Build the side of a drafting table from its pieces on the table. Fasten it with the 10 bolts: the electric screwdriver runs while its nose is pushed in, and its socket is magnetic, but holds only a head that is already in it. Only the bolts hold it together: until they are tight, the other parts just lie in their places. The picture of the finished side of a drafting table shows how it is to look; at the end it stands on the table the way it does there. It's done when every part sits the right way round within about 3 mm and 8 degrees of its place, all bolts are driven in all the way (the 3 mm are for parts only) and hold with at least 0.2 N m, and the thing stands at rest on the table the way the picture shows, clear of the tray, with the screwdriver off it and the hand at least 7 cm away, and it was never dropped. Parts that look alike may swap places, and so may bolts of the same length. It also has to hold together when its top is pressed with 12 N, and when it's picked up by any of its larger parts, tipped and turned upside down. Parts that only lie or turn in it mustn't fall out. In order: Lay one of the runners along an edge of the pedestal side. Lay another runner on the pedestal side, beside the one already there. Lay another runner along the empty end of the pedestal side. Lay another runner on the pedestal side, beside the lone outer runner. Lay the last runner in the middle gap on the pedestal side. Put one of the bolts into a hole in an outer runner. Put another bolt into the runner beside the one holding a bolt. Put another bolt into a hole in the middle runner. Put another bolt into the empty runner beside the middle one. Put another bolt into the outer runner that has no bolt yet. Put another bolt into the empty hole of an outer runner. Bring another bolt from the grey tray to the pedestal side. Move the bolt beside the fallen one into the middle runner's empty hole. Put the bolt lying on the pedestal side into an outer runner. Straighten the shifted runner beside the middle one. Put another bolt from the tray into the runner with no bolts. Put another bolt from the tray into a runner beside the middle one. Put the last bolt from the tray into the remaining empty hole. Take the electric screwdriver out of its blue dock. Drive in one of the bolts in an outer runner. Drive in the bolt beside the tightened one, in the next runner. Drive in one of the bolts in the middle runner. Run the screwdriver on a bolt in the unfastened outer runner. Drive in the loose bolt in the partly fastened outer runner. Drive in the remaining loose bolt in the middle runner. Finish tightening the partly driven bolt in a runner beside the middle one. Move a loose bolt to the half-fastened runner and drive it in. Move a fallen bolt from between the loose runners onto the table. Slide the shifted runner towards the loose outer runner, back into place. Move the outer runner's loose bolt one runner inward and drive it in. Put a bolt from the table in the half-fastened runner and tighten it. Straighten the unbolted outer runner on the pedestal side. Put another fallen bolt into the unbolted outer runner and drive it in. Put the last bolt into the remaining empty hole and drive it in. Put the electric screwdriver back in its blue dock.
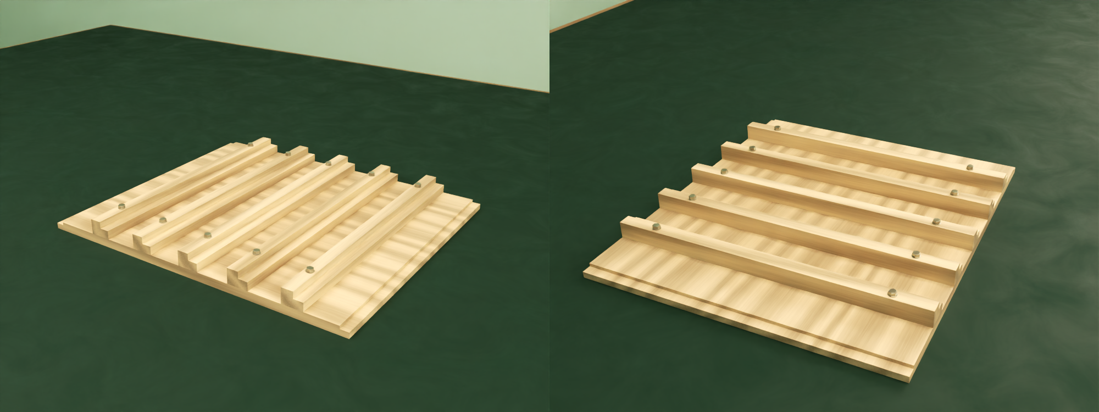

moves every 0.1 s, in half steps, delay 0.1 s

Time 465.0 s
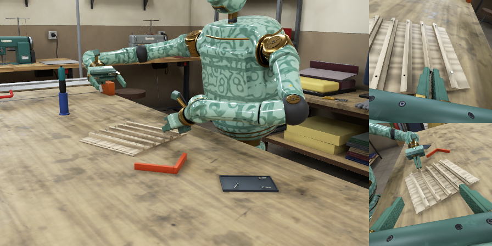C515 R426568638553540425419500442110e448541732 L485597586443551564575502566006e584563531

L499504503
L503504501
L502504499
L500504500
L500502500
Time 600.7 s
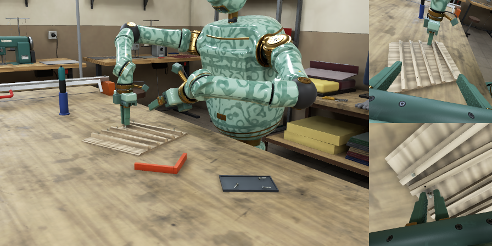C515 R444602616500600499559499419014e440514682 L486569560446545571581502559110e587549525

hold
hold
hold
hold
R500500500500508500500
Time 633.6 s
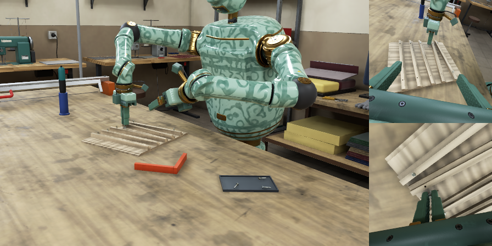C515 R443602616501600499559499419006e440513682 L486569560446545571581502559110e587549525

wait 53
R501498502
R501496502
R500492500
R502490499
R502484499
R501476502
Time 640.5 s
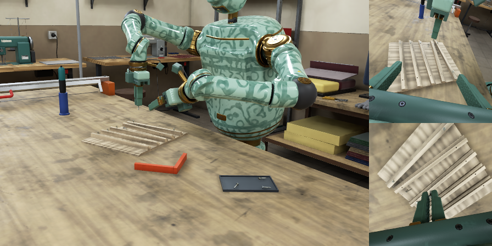C515 R461578598500600499548499412006e447501669 L486569560446545571581502559110e587549525

R566520434500510500500
R562534439498512501500
R554546447497512499500
R540554459497510499500
R524554474500508500500
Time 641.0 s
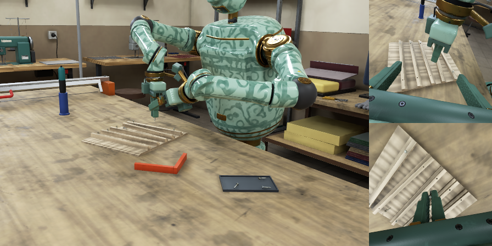C515 R476587582500600500539500408006e457507650 L487569560446545571581502559110e587549525

R513546487
R507532496
R503520501497500499500
R502510499
R500502500
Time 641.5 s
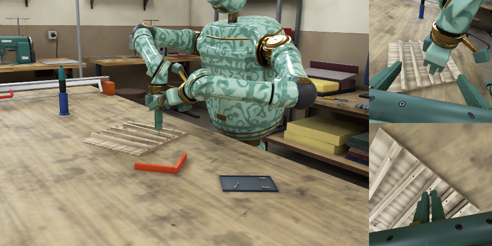C515 R479596579501600500536499407006e459514645 L486569560446545571581502559110e587549525

hold
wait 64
R501502502
R501504502
R501506502
R500508500
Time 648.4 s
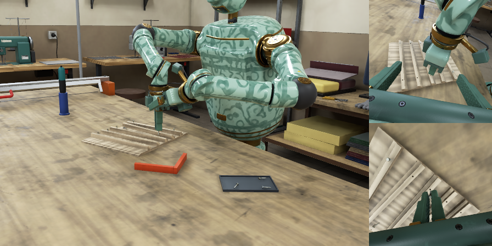C515 R479597579501600499536499407006e459515645 L486569560446545571581502559110e587549525

R500508500
hold
R501502502
R501502502
R500502500
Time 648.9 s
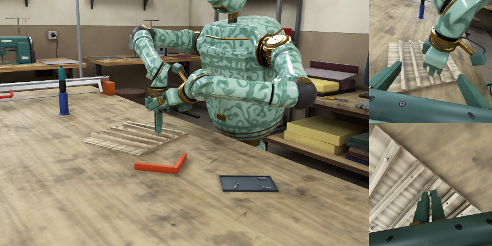C515 R479598579501600499536499407006e459516645 L486569560446545571581502559110e587549525

R500502500
hold
R501502502
hold
hold
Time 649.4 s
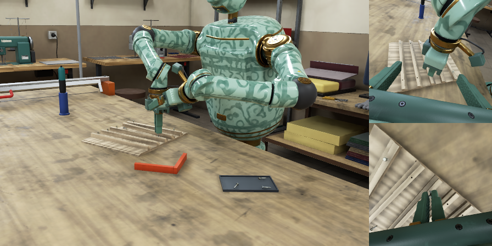C515 R479599579501600499536499407006e459516644 L486569560446545571581502559110e587549525

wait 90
R500500500
R500502500
hold
R503502501
R503502501500500500505
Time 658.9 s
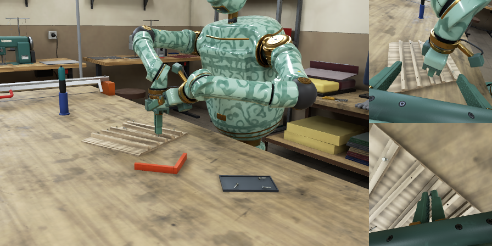C515 R479600579501600499536499407006e459517644 L486569560446545571581502559110e587549525

hold
R500500500
hold
hold
R501498502
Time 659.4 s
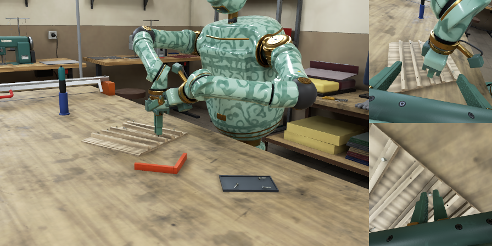C515 R479600579501600499536499407011e459517644 L486569560446545571581502559110e587549525

R501492502
R501480502
R499472503500504500500
R496466505500512500500
R491468508499526498500
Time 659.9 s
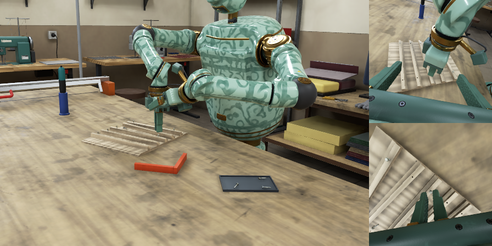C515 R479597579501600499535499406011e459515645 L486569560446545571581502559110e587549525

R486476514498544497500
R480486521497558495500
R477490523496568493500
R475492527497572492500
R474494529499574491500
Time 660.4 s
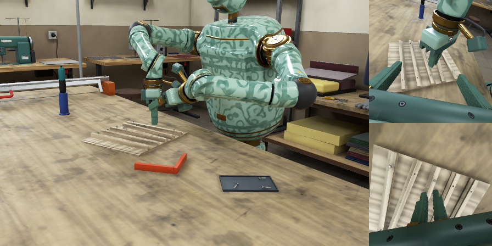C515 R474591583503600496493496400011e454512652 L486569560446545571581502559110e587549525

R473492528499574491500
R473490528501574490500
R473488528501574490500
R471488529502574489500
R471488529501574487500
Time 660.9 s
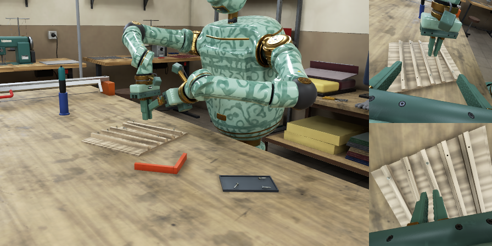C515 R467589590507599492432499427011e447513663 L486569560446545571581502559110e587549525

R471488529501572487500e481498547
R470488530503572486500
R472488531504572485500
R472490531504574485500
R472492531507572486500
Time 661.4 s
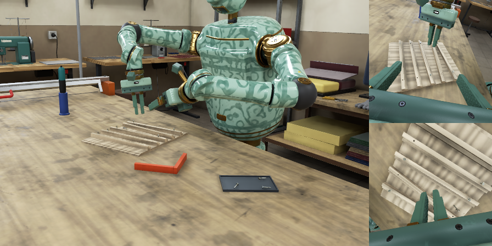C515 R458586598512598487402510485011e442514675 L486569560446545571581502559110e587549525

R474492529506572484500
R475490527508572483500
R475492527508572483500
R476494526509572482500
R478496524508572480500
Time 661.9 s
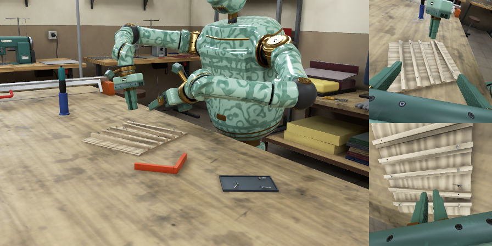C515 R451584606517597483416523550011e439516687 L486569560446545571581502559110e587549525

R478496522508572480500
R480500521511570481500
R482502519513570479500
R483504518512570478500e500508524
R484506516512570478500
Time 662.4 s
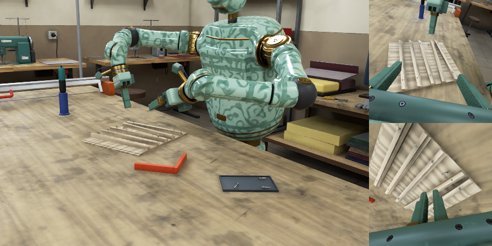C515 R446584612522595479470527591011e438519695 L487569560446545571581502559110e587549525

R486510514512570478500
R489514512513570477500
R491514511515568476500
R493516507515568476500
R496522505513562477500
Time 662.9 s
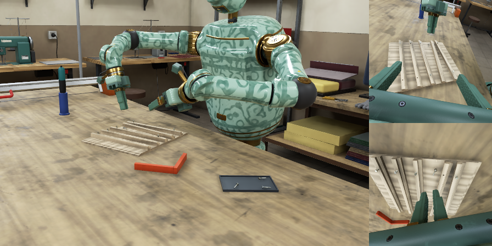C515 R444587616527593474536515592011e438522701 L486569560446545571581502559110e587549525

R498526504511550481500
R499526503507536486500
R501520502504520492500
R500512500502508496500
hold
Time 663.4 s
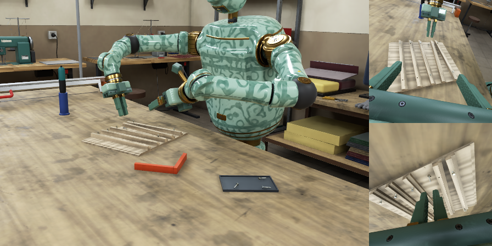C515 R443593616530591470571500571011e438527703 L486569560446545571581502559110e587549525

hold
hold
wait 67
R501500502
R503506501500502500500
R503516501500502500503
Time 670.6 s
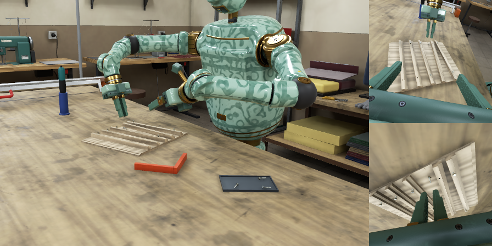C515 R443594616531590470571499570011e438528702 L486569560446545571581502559110e587549525

R503528501500504500500
R503536501e501512497
R503538501500504500496
R502532499
R501524502
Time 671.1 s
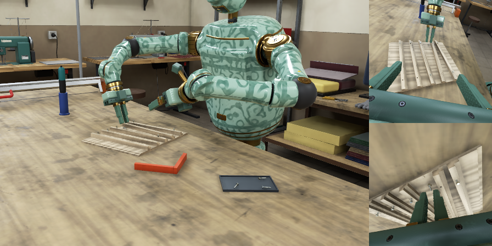C515 R444601616530590470573499568010e438531702 L486569560446545571581502559110e587549525

R501514502
R501508502
R500504500
hold
hold
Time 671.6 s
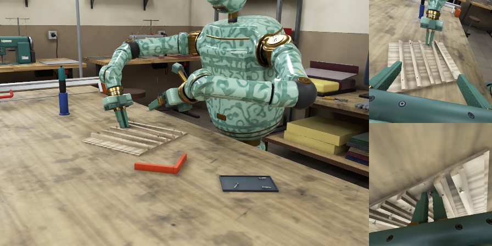C515 R444605616530590470574499568010e439533701 L486569560446545571581502559110e587549525

R501500502498500501490
hold
hold
hold
hold
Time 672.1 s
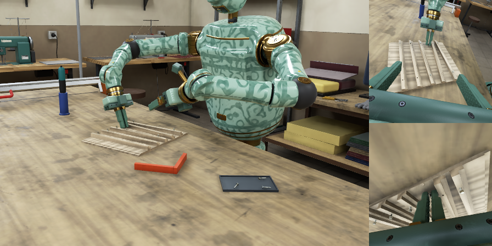C515 R444606616529590469574500568006e439533702 L486569560446545571581502559110e587549525

hold
hold
hold
hold
hold
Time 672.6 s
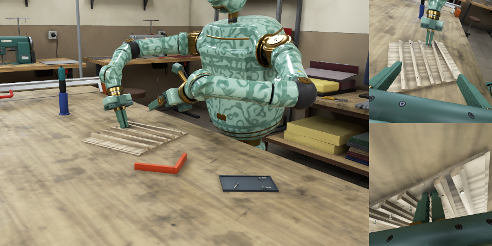C515 R444606616529590469574499568006e439533702 L486569560446545571581502559110e587549525

hold
hold
hold
hold
hold
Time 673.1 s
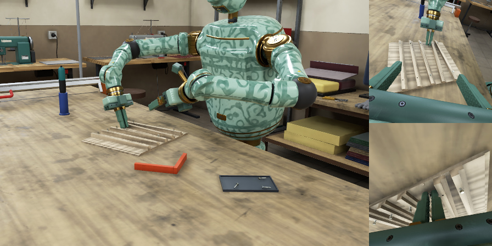C515 R444606616529590469574499568006e439533702 L486569560446545571581502559110e587549525

hold
hold
hold
hold
hold
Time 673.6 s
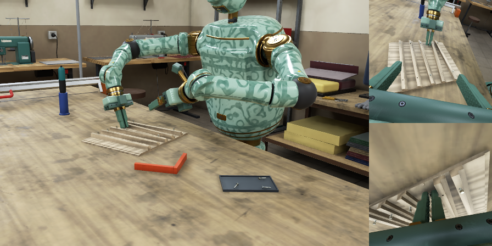C515 R444606616529590469574499568006e439533702 L486569560446545571581502559110e587549525

hold
hold
hold
hold
hold
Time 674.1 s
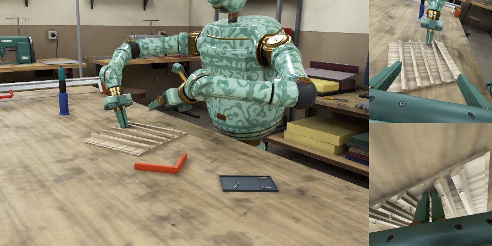C515 R444606616529590469574499568006e439533702 L486569560446545571581502559110e587549525

hold
hold
hold
hold
hold
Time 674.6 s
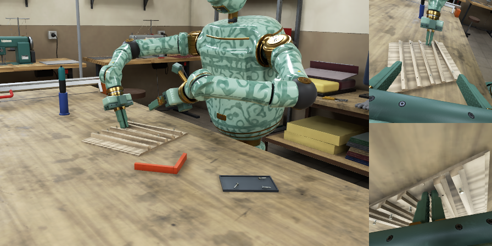C515 R444606616529590469574499568006e439533702 L486569560446545571581502559110e587549525

hold
hold
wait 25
R500494500
R500484500
R502468499
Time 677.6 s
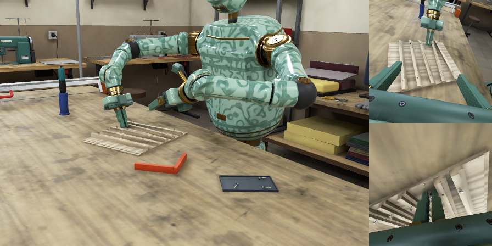C515 R444605616529590469574499568006e439533702 L486569560446545571581502559110e587549525

R502456499497494502500
R502450496492482506500
R503448491484470508500
R507452486476456514500
R510458479471446517500
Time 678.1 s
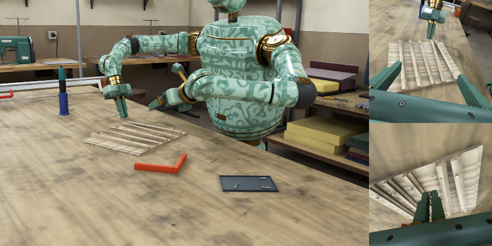C515 R444593615530589466562509578006e438528703 L486569560446545571581502559110e587549525

R513462472466442521500
R515468466464442522500
R518472459462442523500
R519474453463442525500
R520480448463444527500
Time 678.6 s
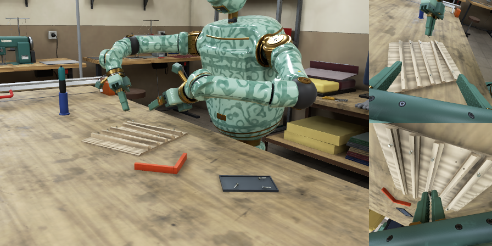C515 R447585606534583456510544589006e438528702 L486569560446545571581502559110e587549525

R523482444461444528500
R523486441460444530500
R523490441461446531500
R522494439460448534500
R523498441459450535500
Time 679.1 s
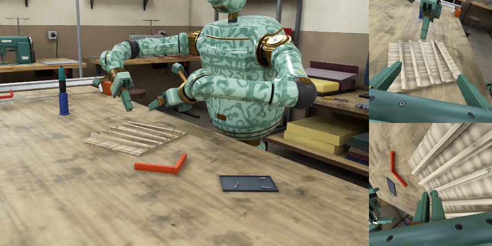C515 R452581590537576446454565560006e439532693 L486569560446545571581502559110e587549525

R521500442459452535500
R521506445457452536500
R519508446458454538500
R520514451456456539500
R519516456457456541500
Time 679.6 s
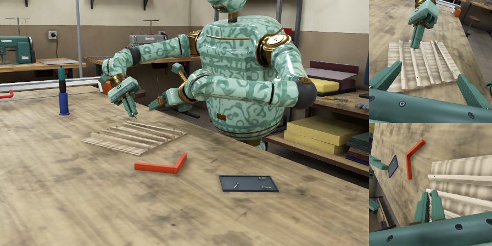C515 R457583574540566436418556507006e441540683 L486569560446545571581502559110e587549525

R516520463457458541500
R512524468456460542500
R511530473456462542500
R508534483464468536500
R505534489471476529500
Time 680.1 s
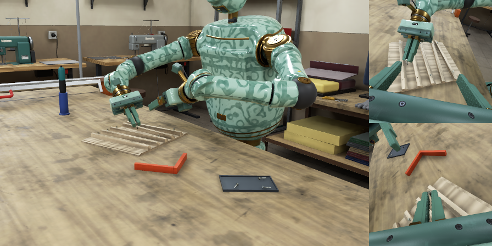C515 R461589564543555428410516459006e445550677 L486569560446545571581502559110e587549525

R501532494482484519500
R501526497489492509500
R503520501496496505500
R501514502
R501506502500500500500
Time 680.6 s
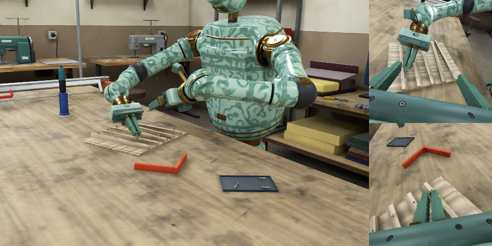C515 R461596563544552426414499449006e448557676 L486569560446545571581502559110e587549525

hold
hold
hold
hold
R500498500
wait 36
R505500497
R508500490
